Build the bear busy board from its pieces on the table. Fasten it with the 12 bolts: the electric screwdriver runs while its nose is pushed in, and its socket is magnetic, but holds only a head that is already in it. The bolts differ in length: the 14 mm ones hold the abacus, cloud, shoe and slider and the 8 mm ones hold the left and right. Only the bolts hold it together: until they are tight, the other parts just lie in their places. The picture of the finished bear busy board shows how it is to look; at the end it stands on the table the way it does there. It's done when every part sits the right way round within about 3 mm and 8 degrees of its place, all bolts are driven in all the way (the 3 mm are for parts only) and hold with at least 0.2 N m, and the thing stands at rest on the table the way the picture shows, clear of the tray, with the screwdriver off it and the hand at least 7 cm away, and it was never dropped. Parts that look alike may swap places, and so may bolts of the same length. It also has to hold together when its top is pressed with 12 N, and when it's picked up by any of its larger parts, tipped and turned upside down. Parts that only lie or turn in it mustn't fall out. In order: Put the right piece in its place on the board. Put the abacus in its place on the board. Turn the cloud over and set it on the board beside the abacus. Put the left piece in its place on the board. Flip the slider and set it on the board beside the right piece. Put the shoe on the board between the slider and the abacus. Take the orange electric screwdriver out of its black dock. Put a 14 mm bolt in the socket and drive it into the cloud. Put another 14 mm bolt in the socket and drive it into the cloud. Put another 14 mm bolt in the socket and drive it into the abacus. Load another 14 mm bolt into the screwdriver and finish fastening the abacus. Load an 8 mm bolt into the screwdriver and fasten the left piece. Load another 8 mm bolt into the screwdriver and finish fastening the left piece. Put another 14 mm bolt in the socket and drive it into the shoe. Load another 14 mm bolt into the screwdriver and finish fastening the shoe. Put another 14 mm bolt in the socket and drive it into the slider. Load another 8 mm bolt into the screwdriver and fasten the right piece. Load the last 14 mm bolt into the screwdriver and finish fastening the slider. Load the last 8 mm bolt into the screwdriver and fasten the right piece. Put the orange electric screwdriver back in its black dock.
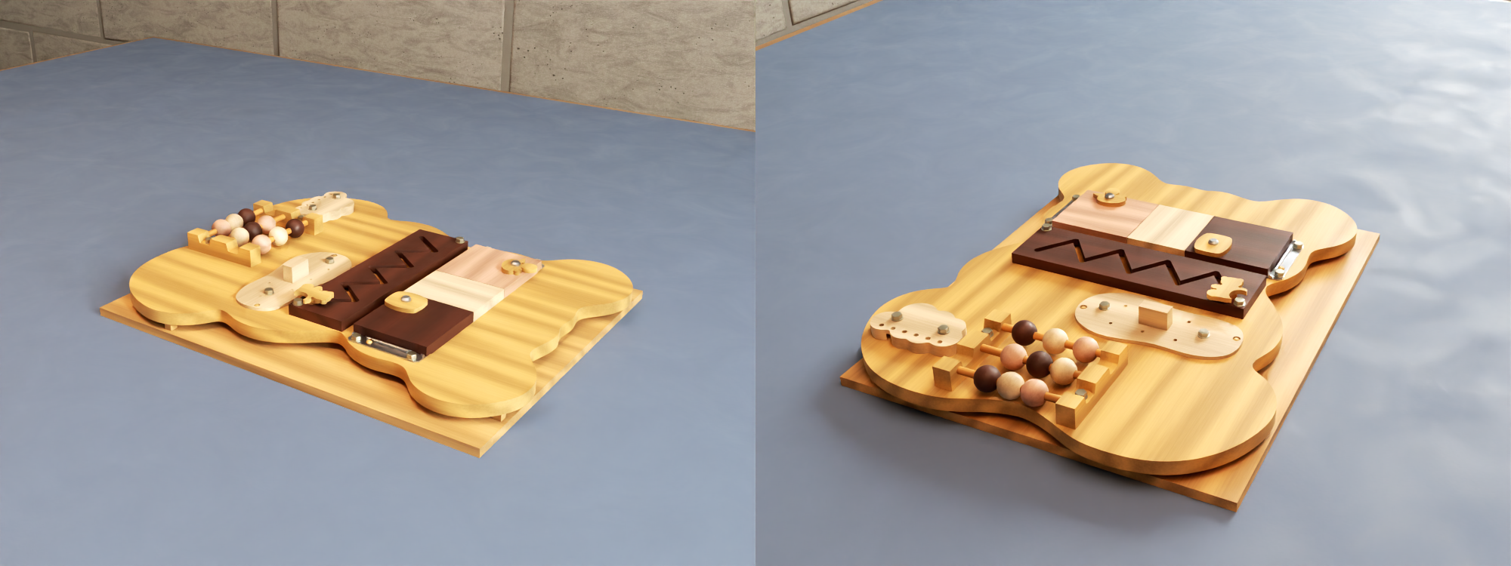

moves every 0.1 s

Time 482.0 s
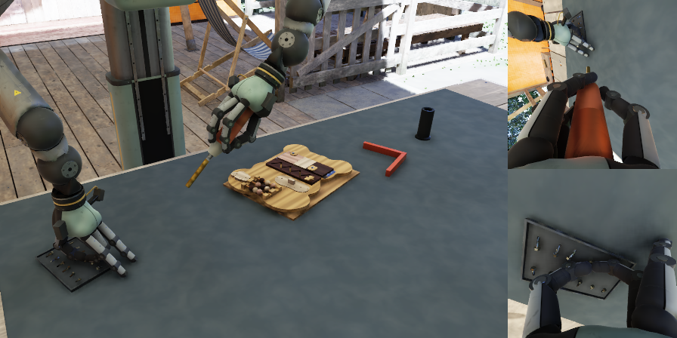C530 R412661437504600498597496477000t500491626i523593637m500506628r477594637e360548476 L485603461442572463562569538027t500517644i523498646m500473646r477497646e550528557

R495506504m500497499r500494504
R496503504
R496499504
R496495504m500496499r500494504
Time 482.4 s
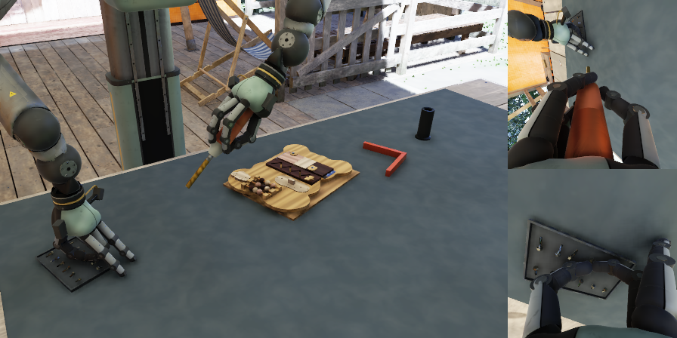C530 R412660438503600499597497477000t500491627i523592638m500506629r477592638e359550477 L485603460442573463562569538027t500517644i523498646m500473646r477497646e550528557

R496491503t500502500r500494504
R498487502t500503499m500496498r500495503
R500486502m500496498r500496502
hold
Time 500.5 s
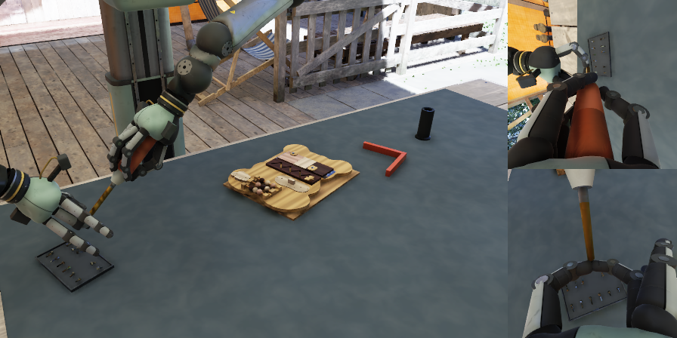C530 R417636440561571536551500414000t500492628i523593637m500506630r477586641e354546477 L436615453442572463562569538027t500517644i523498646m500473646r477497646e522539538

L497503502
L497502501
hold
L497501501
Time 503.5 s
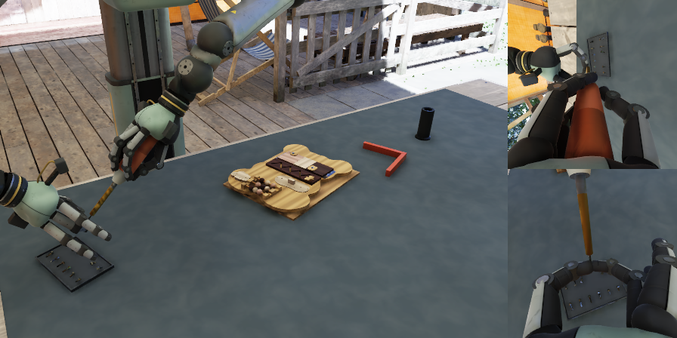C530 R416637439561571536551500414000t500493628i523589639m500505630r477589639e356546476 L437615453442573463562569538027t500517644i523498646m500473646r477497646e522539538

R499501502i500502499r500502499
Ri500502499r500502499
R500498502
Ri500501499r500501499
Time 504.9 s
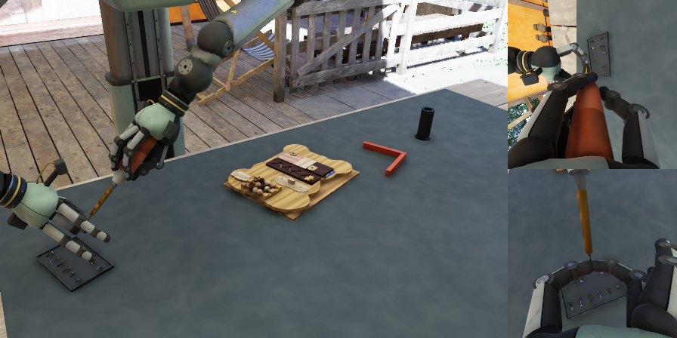C530 R416637439561571536551500414000t500493628i523592637m500505630r477593637e356546476 L437614453442573463562569538027t500517644i523498646m500473646r477497646e522539538

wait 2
Rr500500499
hold
Rr500500499
Rr500501500
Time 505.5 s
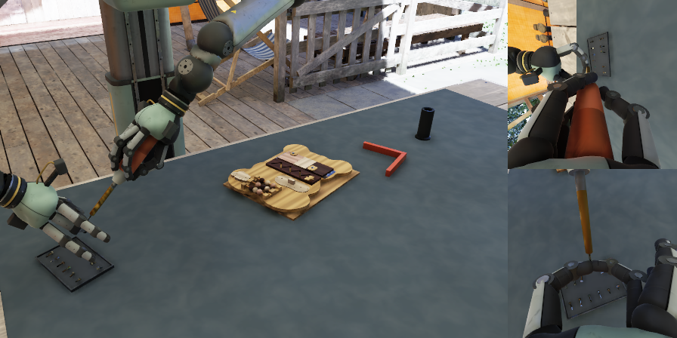C530 R416637439561571536551500414000t500493628i523592637m500505630r477593636e356546476 L437614453442573463562569538027t500517644i523498646m500473646r477497646e522539538

hold
Rr500500501
hold
Rr500501499
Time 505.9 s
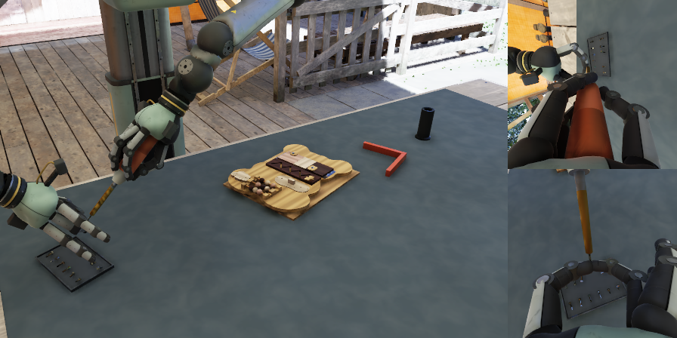C530 R416637439561571536551500414000t500493628i523592637m500505630r477594637e356546476 L437614453442573463562569538027t500517644i523498646m500473646r477497646e522539538

Rr500503497
hold
Rr500499500
Rr500497502
Rr500497502
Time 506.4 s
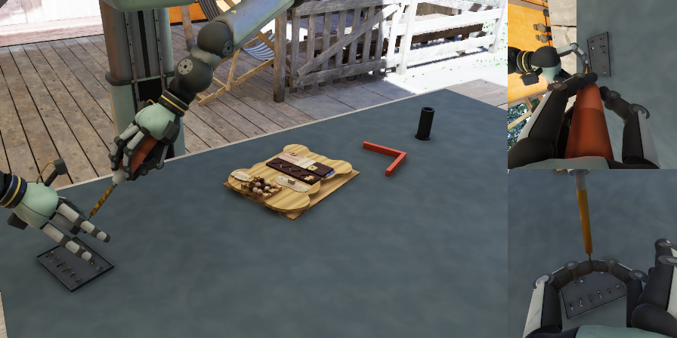C530 R416637439561571536551500414000t500493628i523592637m500505630r477593636e356546476 L437614453442573463562569538027t500517644i523498646m500473646r477497646e522539538

hold
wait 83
Ri500501500m500499499r500501500 L503496504
Rt500498501i500504497m500502500r500504498 L510489508
Rt500495501i500508494m500505500r500508494 L519485515500500499500
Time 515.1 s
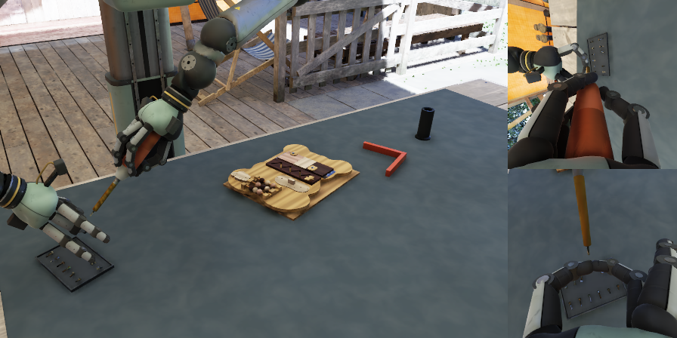C530 R416637439561571536551500414000t500493628i523595636m500506630r477596635e356546476 L440612455442573463562569538027t500517644i523498646m500472646r477497646e525538539

Rt500493501i500508493m500507500r500508493 L526487525502500497500
R500499503497497499500r500505496 L530490534504500495500
R499500503491491498500r500504496 L529492535504500494500e525485513
R498501503484483497500 L529494535504501493500
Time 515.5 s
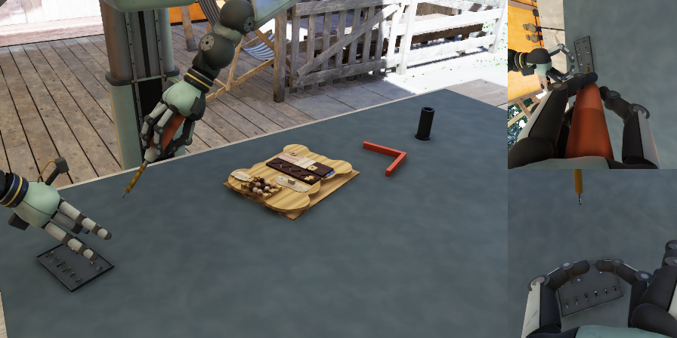C530 R416638440559573535559491420008t500487629i523602630m500512630r477601631e355546476 L452608468448579466567562541027t500517644i523498646m500472646r477497646e537533546

R498501503477476496500i500501499r500502498 L530496536505501492500
R497502504473470495500 L532496537505500492500
R497502504473467495500 L533496538505500493500
R498502504474466496500 L533496538505501493500e519484518
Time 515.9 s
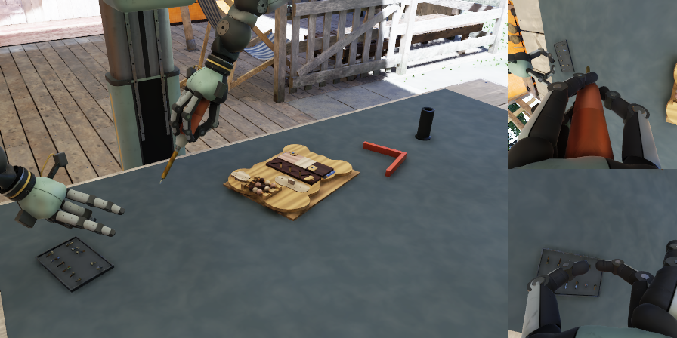C530 R414640440549582530585462464008t500486629i523602629m500512630r477603629e350542477 L466607484457586472573551545027t500517644i523498646m500472646r477497646e548528554

R498503504475465497500 L532498538505501493500
R498503503477465498500 L529498537505500493500
R497504502478464499500 L529499538505500493500
R497503502479463499500 L529497536505500493500e514486517
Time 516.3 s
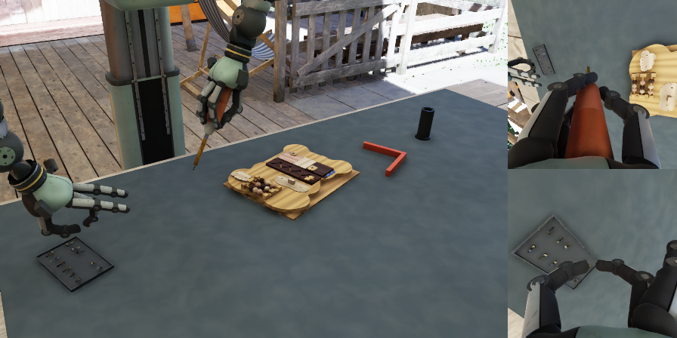C530 R413642441536590523587458527008t500486629i523602629m500512630r477603629e349538476 L480607500467592478578540548027t500517644i523498646m500472646r477497646e556523563

R497503503480462500500e503493495 L529496539505500493500
R497503503482462501500 L529495539505501493500
R498502503483461501500 L529497537505501493500
R498504504485460502500 L527502533504500494500
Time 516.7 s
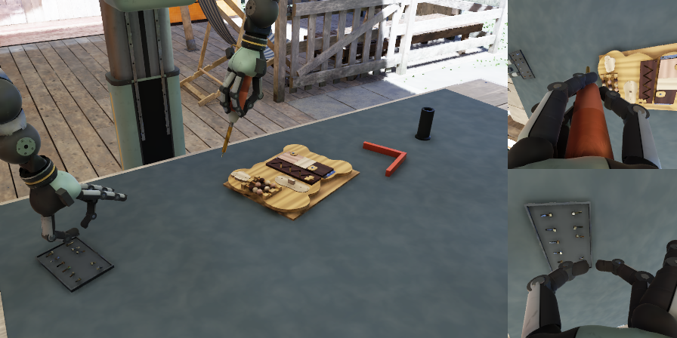C530 R411644441524596516555474580008t500486629i523602629m500512630r477603629e349535475 L493607515476596485582528549027t500517644i523498646m500472646r477497646e562517573

R497504503486460503500 L521506524503500495500
R497504503487459504500 L515511517
R497503503489459505500e513493493 L508517510502500498500
R497504503490459506500 L504521506
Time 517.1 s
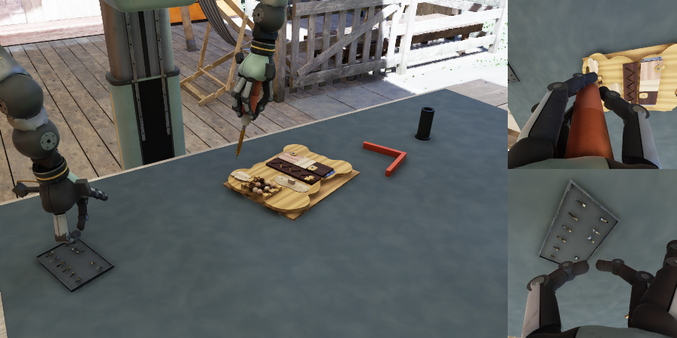C530 R410646442509599508497492600008t500486629i523602629m500512630r477603629e353532472 L499613522480597488583523550027t500517644i523498646m500472646r477497646e565519578

R497505503492460506500 L500521502e497510495
R497507503494466506500 L500516500
R499511503496475504500 L499508501r500501500
R499515502498486502500
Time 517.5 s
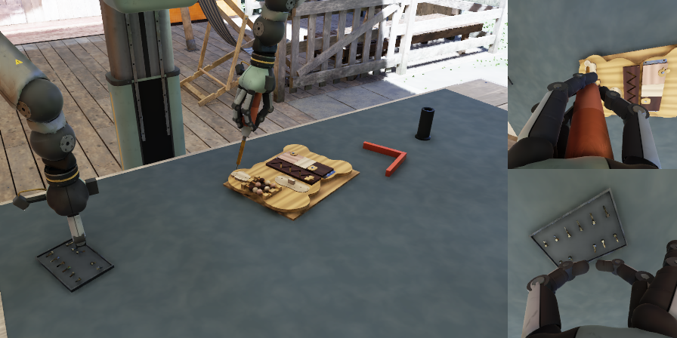C530 R409651442500600502454498589008t500486629i523602629m500512630r477603629e358532470 L499619521480597488583523550027t500517644i523498646m500472646r477497646e564522577

R500519502499494501500
R500518501 L500498501
R500509501
hold
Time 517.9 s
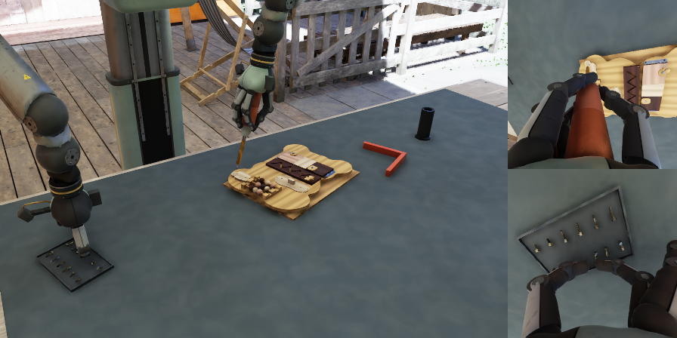C530 R409657442499600502452498587008t500486629i523602629m500512630r477603629e361535470 L499619521480597488583523550027t500517644i523498646m500472646r477497646e564522577

hold
hold
hold
hold
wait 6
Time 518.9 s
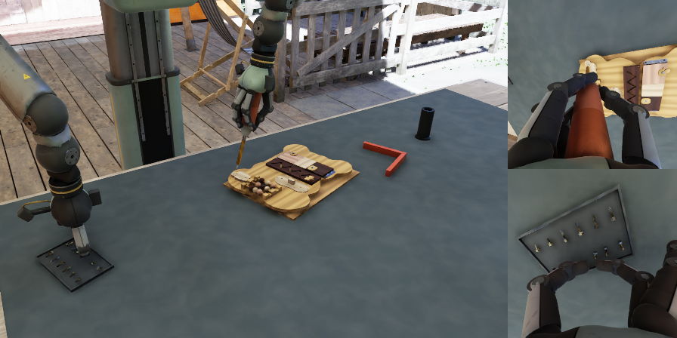C530 R409657442499600502452498588008t500486629i523602629m500512630r477603629e361535470 L499619521480597488583523550027t500517644i523498646m500472646r477497646e564522577

hold
hold
hold
hold
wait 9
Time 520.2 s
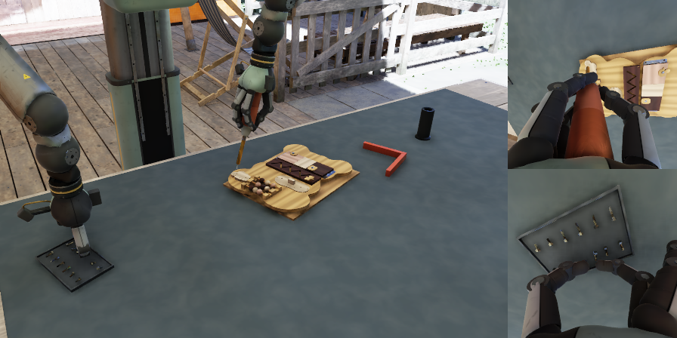C530 R409657442499600502452498588008t500486629i523602629m500512630r477603629e361535470 L499619521480597488583523550027t500517644i523498646m500472646r477497646e564522577

hold
hold
hold
hold
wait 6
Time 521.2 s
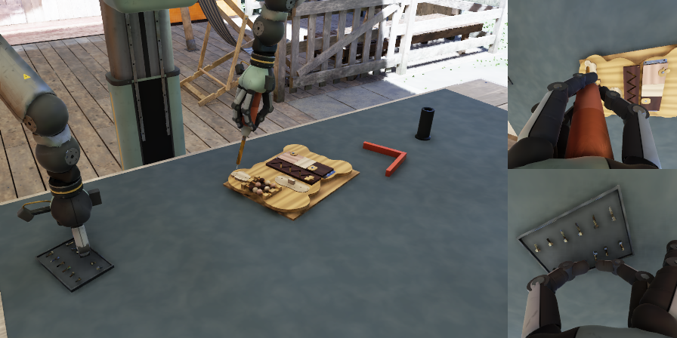C530 R409657442499600502452498588008t500486629i523602629m500512630r477603629e361535470 L499619521480597488583523550027t500517644i523498646m500472646r477497646e564522577

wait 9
Lt500481492
hold
hold
Lm500525491
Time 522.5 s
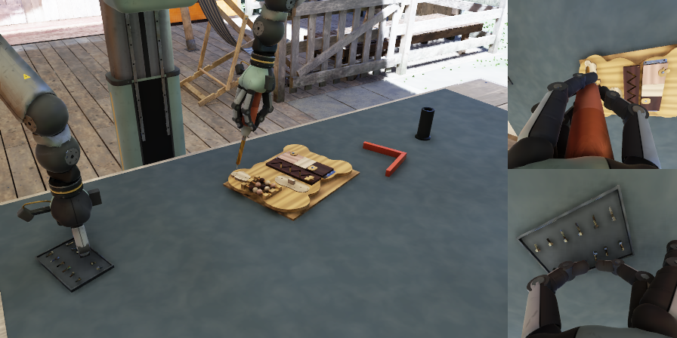C530 R409657442499600502452498588008t500486629i523602629m500512630r477603629e361535470 L499619521480597488583523550027t500517644i523498646m500472646r477497646e564522577

Lt500481491i500501500r500502499
hold
hold
hold
Lr500501500
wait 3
Lr500502499
hold
hold
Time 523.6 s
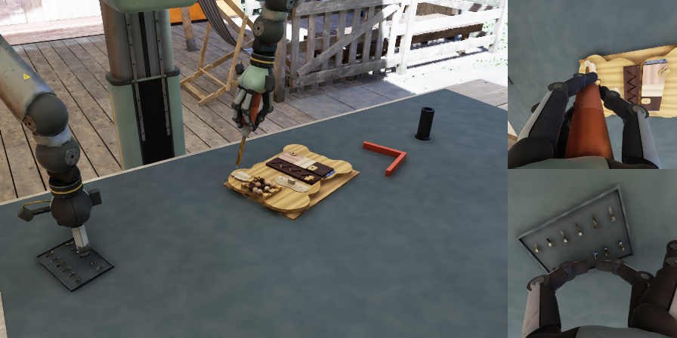C530 R409657442499600502452498588008t500486629i523602629m500512630r477603629e361535470 L499619521480597488583523550027t500517644i523498646m500472646r477498646e564522577

hold
hold
hold
hold
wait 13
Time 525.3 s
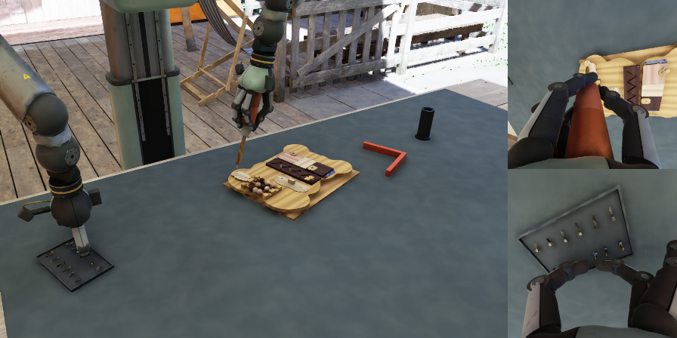C530 R409657442499600502452498588008t500486629i523602629m500512630r477603629e361535470 L499619521480597488583523550027t500517644i523498646m500472646r477498646e564522577

hold
hold
L500500501
L499503501
L498505502
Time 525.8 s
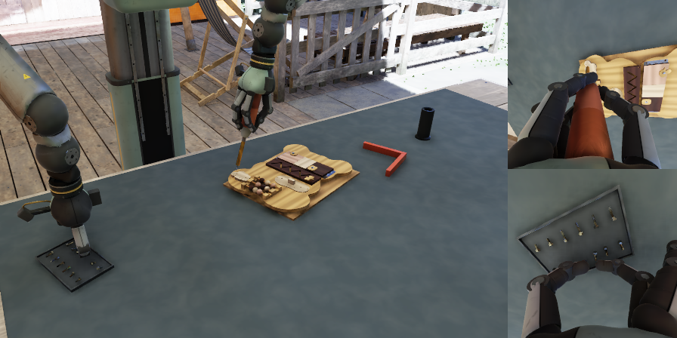C530 R409657442499600502452498588008t500486629i523602629m500512630r477603629e361535470 L498621521480597488583523550027t500517644i523498646m500472646r477498646e564523577

L499505502499500499500
L500504502
L500502502
hold
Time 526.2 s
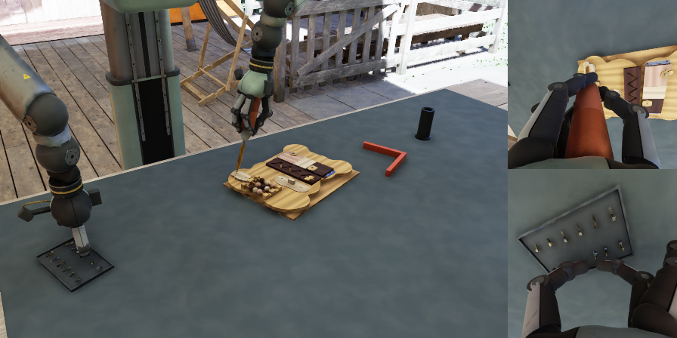C530 R409657442499600502452498588008t500486629i523602629m500512630r477603629e361535470 L498623521481597487584523550027t500517644i523498646m500472646r477498646e563525576

L499499501501500499500
L497499500502500497500
L496498499503500495500
L494497498504500494500
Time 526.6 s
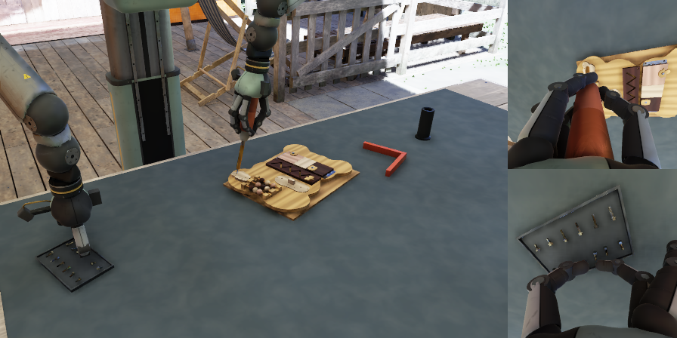C530 R409657442499600502452498588008t500486629i523602629m500512630r477603629e361535470 L497623521486599491585516551027t500517644i523498646m500472646r477498646e561524572

L491496496505500493500
L490496495505500492500
L490497495505500491500
R500499502 L490498496505500492500e475494467
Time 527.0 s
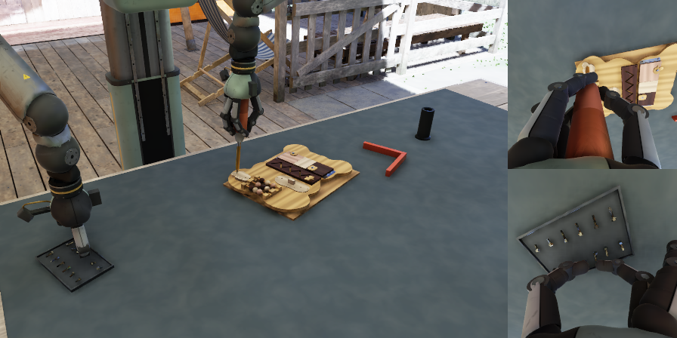C530 R409657442499600502452498588008t500486629i523602629m500512630r477603629e361535470 L493622519498600498586503552027t500517644i523498646m500472646r477498646e553522558

L489498495505500492500e473491468
L492497496503500494500
hold
hold
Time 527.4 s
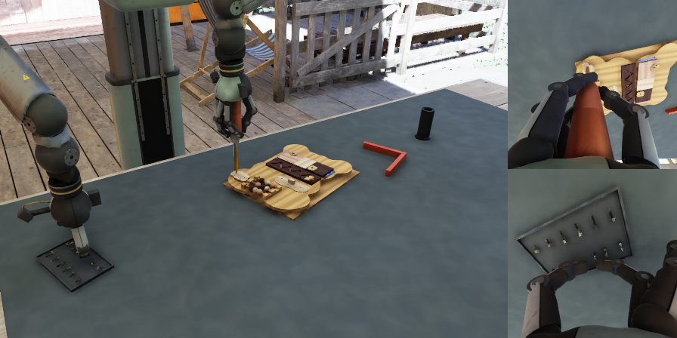C530 R408657443499600502452498588008t500486629i523602629m500512630r477603629e361535471 L490622517505600502585494552027t500517644i523499646m500472646r477498646e544520549

hold
hold
hold
hold
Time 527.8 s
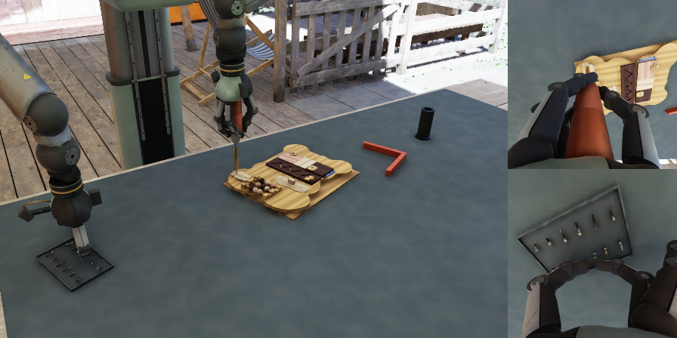C530 R409657442499600502452498588008t500486629i523602629m500512630r477603629e361535471 L491622517505600502586495552027t500517644i523499646m500472646r477498646e544520549

hold
hold
hold
hold
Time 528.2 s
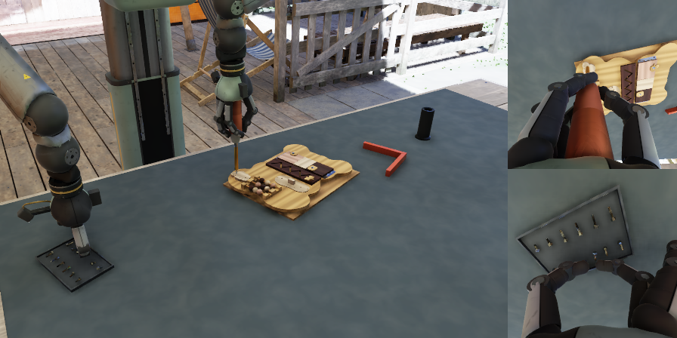C530 R409657442499600502452498588008t500486629i523602629m500512630r477603629e361535471 L491622517505600502586495552027t500517644i523499646m500472646r477498646e544520549

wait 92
Lt500481492
hold
hold
hold
hold
hold
hold
hold
hold
hold
hold
hold
hold
hold
hold
hold
hold
hold
hold
hold
hold
hold
Lt500481491
hold
hold
hold
hold
hold
hold
hold
hold
hold
hold
hold
hold
hold
hold
hold
hold
hold
hold
hold
hold
hold
hold
hold
hold
hold
hold
hold
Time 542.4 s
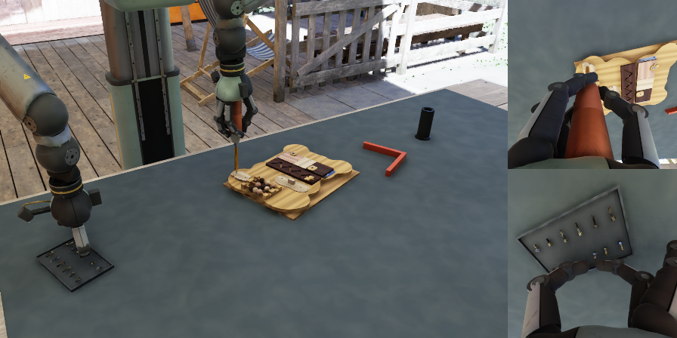C530 R409657442499600502452498588008t500486629i523602629m500512630r477603629e361535471 L491622517505600502586495552027t500517644i523499646m500472646r477498646e544520549

hold
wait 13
R499499502501499502500
R497499503504497504500
R497499503505497503500
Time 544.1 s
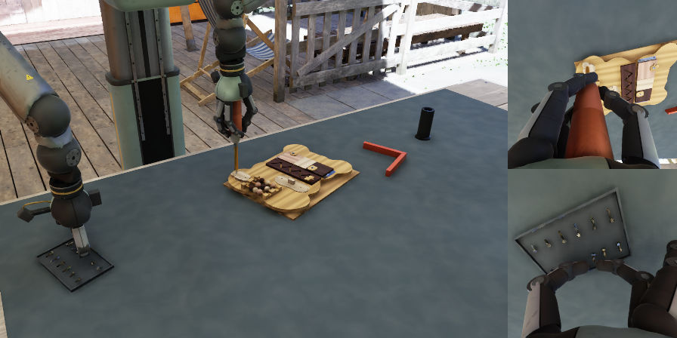C530 R408657443496600505450494586008t500486629i523602629m500512630r477603629e364535470 L490622517505600502586495552027t500517644i523499646m500472646r477498646e544520549

hold
hold
hold
hold
